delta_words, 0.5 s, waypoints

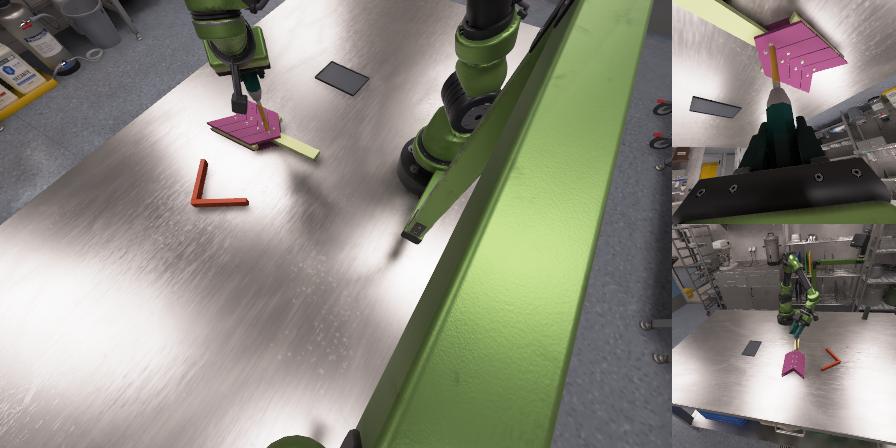R -182 334 494, -16 76 63, -97 0 -24, 35. Camera 1282, 0 92 40, 100 0 0

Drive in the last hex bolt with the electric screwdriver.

R right 1 down 1 near 1 tipaway 0 close 33
